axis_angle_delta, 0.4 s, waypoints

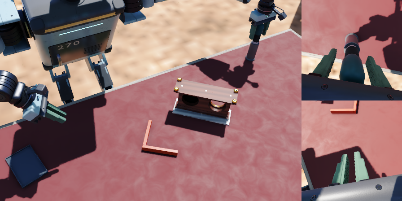R 475 -179 946, 21 61 -77, 94 -33 0, 13. L 351 754 900, 2 0 -100, 1 -100 0, 60. Base. Camera 1166 -195 1727, -60 30 -74, 44 90 0

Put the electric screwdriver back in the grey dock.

right position: 0.0 0.0 0.0
left position: 0.0 0.0 1.2
base: 0.0 0.0 0.0
